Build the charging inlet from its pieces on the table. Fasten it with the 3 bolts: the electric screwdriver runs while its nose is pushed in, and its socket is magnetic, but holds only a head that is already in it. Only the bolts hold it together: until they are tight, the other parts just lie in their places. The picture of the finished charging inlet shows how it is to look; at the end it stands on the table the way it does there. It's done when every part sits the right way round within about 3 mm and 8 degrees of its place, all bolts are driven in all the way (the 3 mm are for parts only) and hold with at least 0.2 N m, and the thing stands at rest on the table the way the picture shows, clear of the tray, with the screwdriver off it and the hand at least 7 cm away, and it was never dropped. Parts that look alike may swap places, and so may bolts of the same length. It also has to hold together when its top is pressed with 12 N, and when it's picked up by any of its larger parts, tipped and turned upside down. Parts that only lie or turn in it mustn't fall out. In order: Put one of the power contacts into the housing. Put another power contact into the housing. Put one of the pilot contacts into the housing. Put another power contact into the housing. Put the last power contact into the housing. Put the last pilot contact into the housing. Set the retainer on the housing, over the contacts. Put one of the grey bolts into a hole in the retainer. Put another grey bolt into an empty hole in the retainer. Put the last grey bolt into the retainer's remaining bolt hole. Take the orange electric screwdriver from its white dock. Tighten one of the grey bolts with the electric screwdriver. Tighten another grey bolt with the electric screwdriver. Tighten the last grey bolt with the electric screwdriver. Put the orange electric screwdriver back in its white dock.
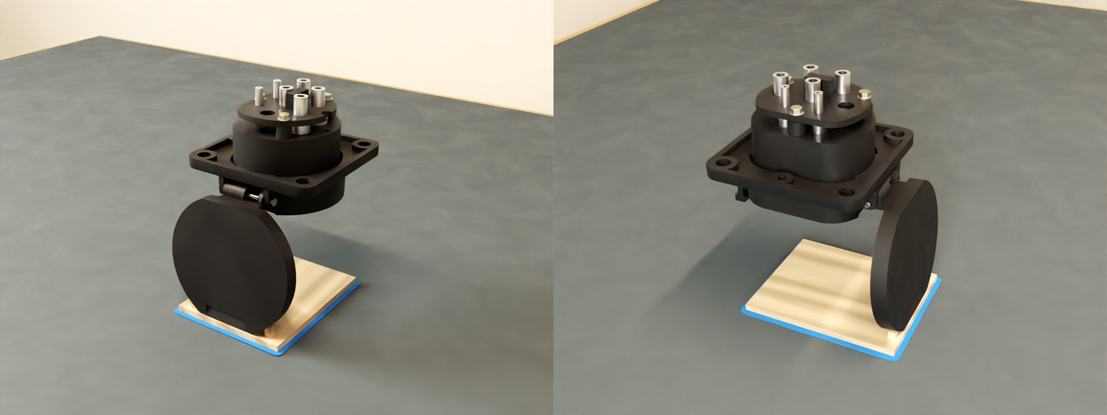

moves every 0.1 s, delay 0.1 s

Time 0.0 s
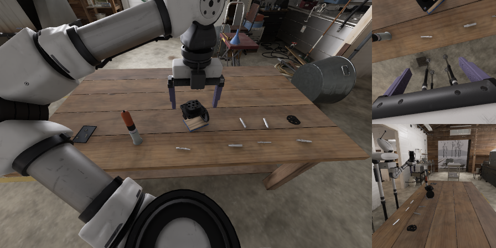C548 R508561328500600500600500505110e432528286

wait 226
R500496500
R500490500e500490500
R500482500e500481500
R500476500e499474500
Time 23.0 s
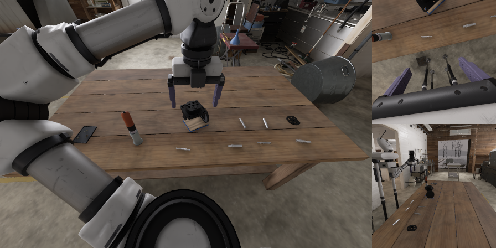C548 R508560328500600500600500505110e432528286

R500473500e499471500
R500469500e499467500
R500466500e499465501
R500466500e497464503
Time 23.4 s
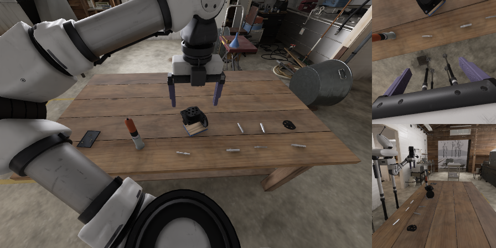C548 R508558328500600500600500505110e433526286

R500468500e496464504
R500471500e495465504
R499476500e494469505
R499483500e493476506
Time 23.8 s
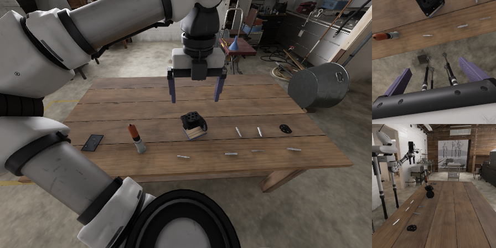C548 R508555328500600500600500505110e433524285

R500491500e493483506
R500497500e495491505
hold
hold
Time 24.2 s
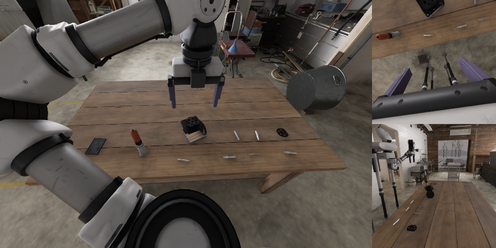C548 R508561328500600500600500505110e432528287

hold
hold
hold
hold
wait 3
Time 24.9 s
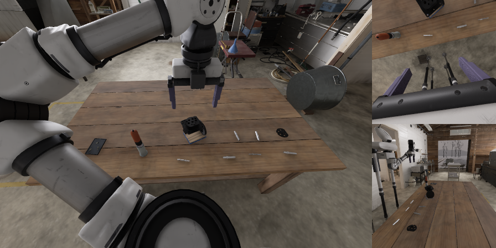C548 R508561328500600500600500505110e432528286

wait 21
R500500500500500500496
R505504501499497500500
R512510502497491499488e506499510
R520517505496484499500e509506522
R526523507494479499485e512511530
R532528508493476498500e514517535
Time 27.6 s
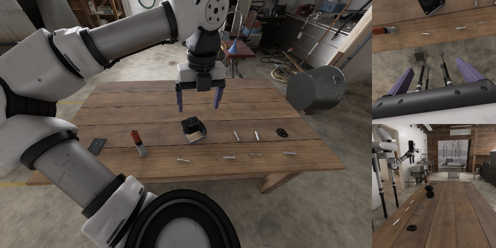C548 R514566329501600496598500521091e435530294

R535530508493474497492e514516532
R537531508493472496500e514521531
R537530509494472495491e513521528
R538531510494472494500
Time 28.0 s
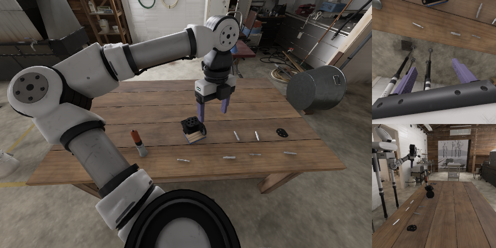C548 R528578332509599487583500556075e442538308

R538531510495472494492
R538530510495472493500
R537529511496473493491
R536529512497473492500
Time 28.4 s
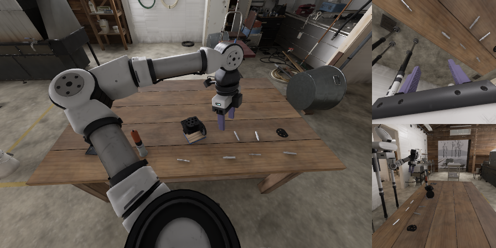C548 R544591337523596485554500584058e447541314

R537530511498472492492
R538530511498472491500
R539529512499472491491
R538529513500472491500e516507513
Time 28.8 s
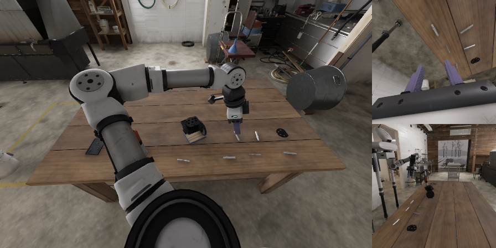C548 R560604341537593493518500598041e453543319

R537529514501472491493e518510515
R536529515502472491500
R535528515502472492497e527501515
R535528514503472492500e531508518
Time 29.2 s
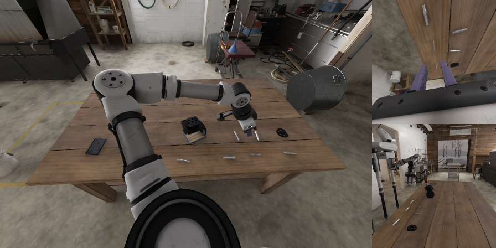C548 R575616347547588511478500597028e462545326

R534529514504472492500
R534529514505472492500
R534529515506472493500
R535529516507472493500
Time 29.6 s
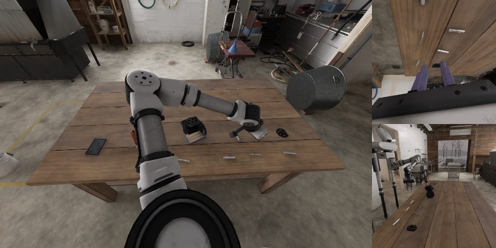C548 R589629353547582533442500581029e478555335

R535529517507472494503
R534529517508472495500
R532528516508472495500
R531528516508472496500
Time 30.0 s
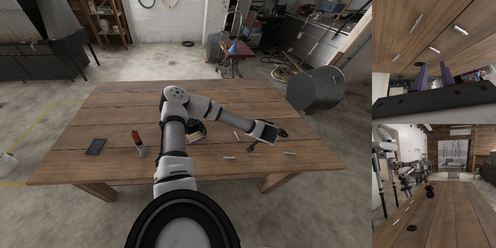C548 R604642359535575557415500553032e501573339

R531529516509471497495
R527529514508475498500
R520528513507480498500
R512523513505487499505
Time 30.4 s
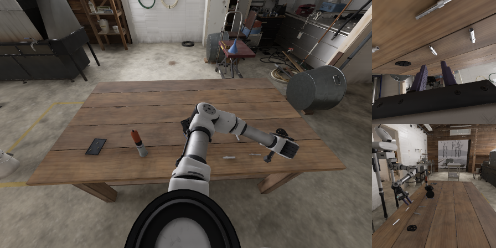C548 R616654365514567573402500518027e525587335

R506519510
R501511507
R499505503
R499500502
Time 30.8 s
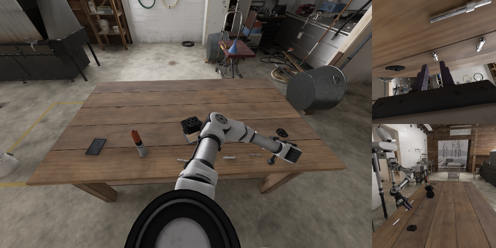C548 R618661368508565576401500510027e529591333

hold
hold
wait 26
R501501501
R501506506
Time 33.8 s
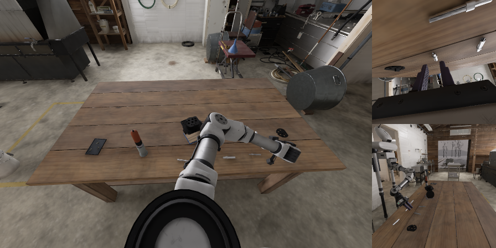C548 R618661368508564576401500510027e529591333

R501512512
R501515515
R500515514e503504498
R500512510
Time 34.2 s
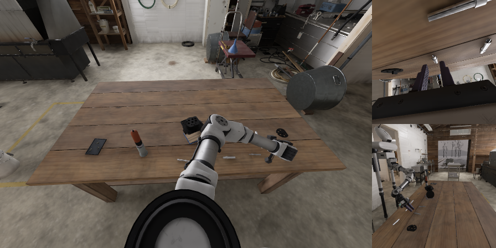C548 R618665373508564576401500510027e530593332

R500509507
R500509504
R500508503
R501505501
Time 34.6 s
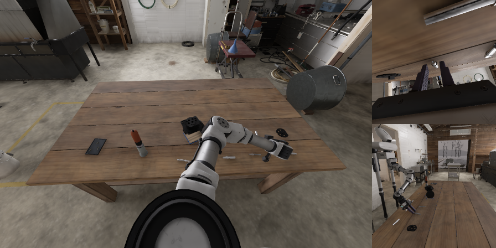C548 R618670376508564576401500510027e531595331

hold
hold
R499500500499500500473
hold
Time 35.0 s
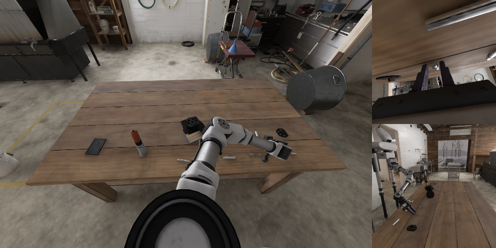C548 R618670376508565576401500511027e531595331

R500500500500500500500
hold
hold
hold
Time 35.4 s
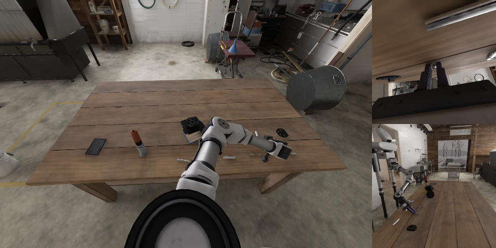C548 R618670376508565576401500511009e531595331

hold
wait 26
R500492500
R499481500
R493474500496506501500
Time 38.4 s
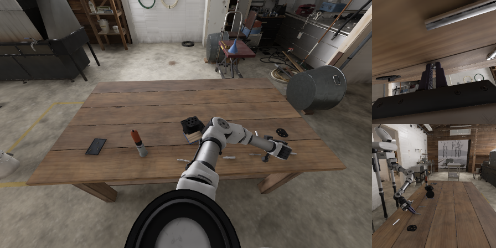C548 R618668376508565576401500511009e530593332

R484473500492514502500
R475476501488520503500
R470480500486524504500
R469482499486526505500e443468509
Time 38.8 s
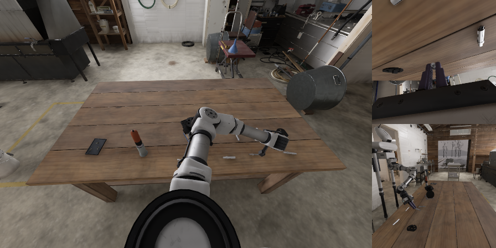C548 R611658376521574564405499531009e511583338

R468482499486526506500
R467482499486526507500
R466483498486526507500
R465483497486526509500
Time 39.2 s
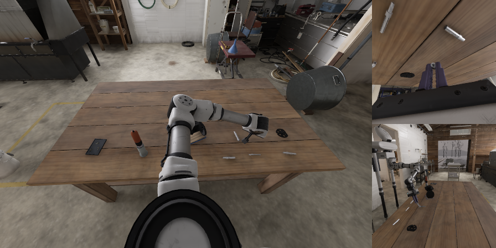C548 R598651376533586539423501563009e492571339

R464483497487526510500
R464482498488526511500
R462482499489526511500
R462482500490526512500
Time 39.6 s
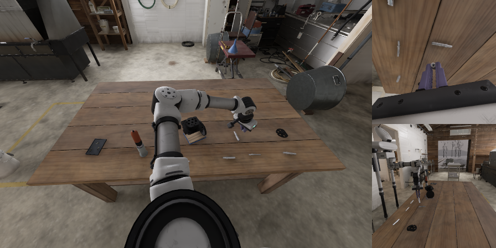C548 R583644374529595512450505586009e483565337

R461481500491526513500
R461481500492526515500
R460481501493526515500
R460481502495526515500
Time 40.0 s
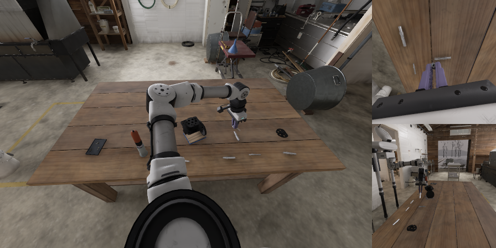C548 R567637374511599493483509598009e482561337

R460481503496526516500
R460480504497526517500
R459478504498526517500
R458478505500525517500
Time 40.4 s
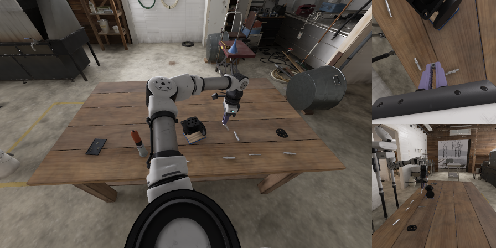C548 R550629375485598488517514597009e483554335

R458479505501525517500
R461480505502525516500
R462481506503524515500
R467483507504520513500
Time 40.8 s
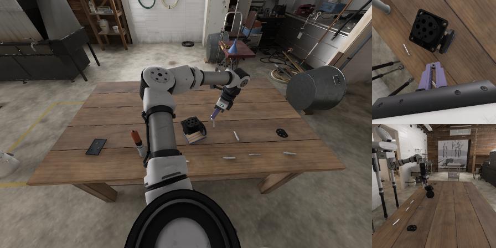C548 R533620377461592500547520586009e479544332

R473485507504517511500
R477487506504514510500
R478488504504514509500e487491491
R478487504504514508500e481498492
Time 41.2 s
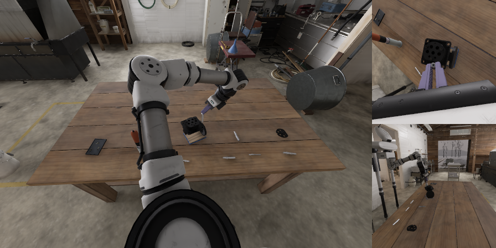C548 R522614380449585516563523574009e475538328

R479487505504514508500
R480493506505512507500e482500493
R481502507504511506500e481510496
R485511507502507504500
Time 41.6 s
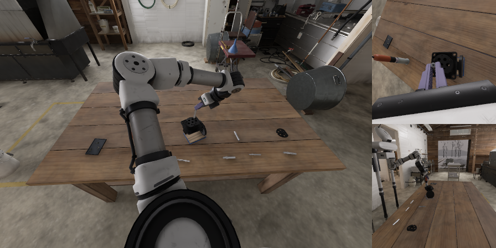C548 R513610382445577532573526563009e467539326

R492515507501503502500
R498512504
hold
hold
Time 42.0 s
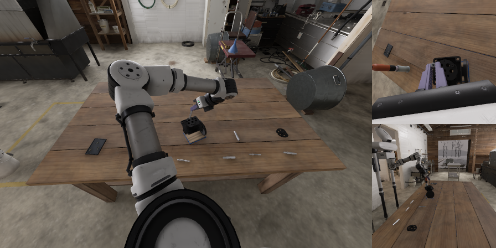C548 R510615384445575535576528559009e466541326

hold
hold
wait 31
R498501505
R496503510500499499500
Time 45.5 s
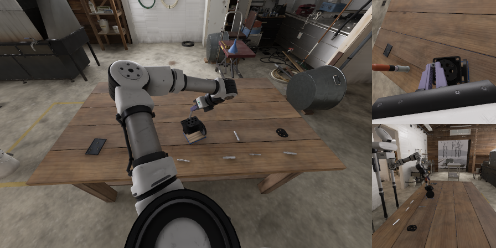C548 R510615385445576535576528559009e466541326

R496507510
R498511505500500499500
R499512501
R500510500
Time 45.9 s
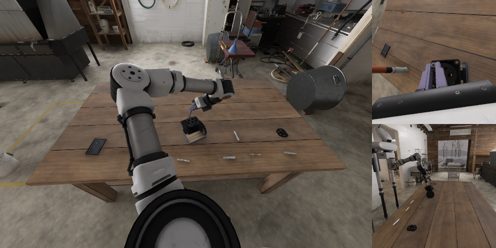C548 R509619387445576535576527560009e466544327

R500506500
hold
hold
hold
hold
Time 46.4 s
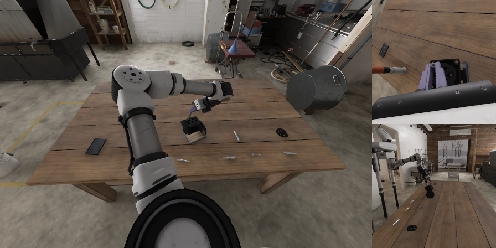C548 R509620387446576535576527560009e466544327

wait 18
R501502500
R501504500
R501505500
R500504500
R500503500e499505501
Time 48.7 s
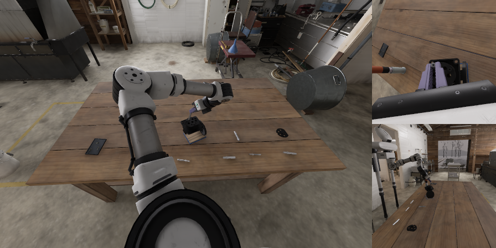C548 R509622387446576535576527560009e466545328

R501502500
R501502500
hold
R501501501
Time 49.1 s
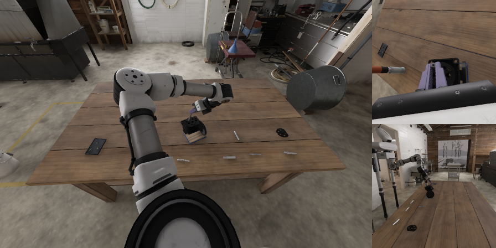C548 R509622388445576535576527560009e466547328

hold
R501501501501500498500
R500501499503500496500
R499500498504500494500
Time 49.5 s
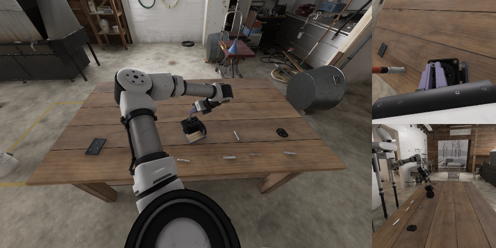C548 R510623388446577536576525560009e465547328

R498500498505500493500
R498501498505500493500
R497501497505500493500
R497502497505500494500
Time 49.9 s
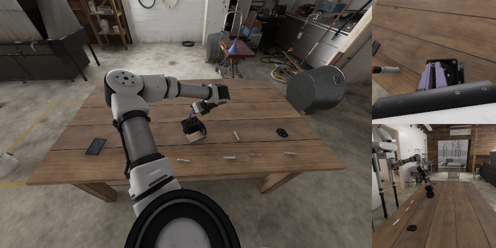C548 R508623387453578541578514562009e459546325

R497502497504500494500
R497503498504500494500
R497503498504500495500
R497504498503500496500
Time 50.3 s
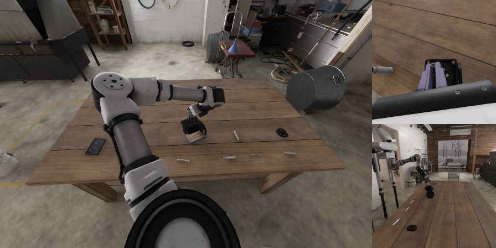C548 R507624386460579546578503562009e453547322

R498505498502500497500
R499506499
R499506500
R499505500
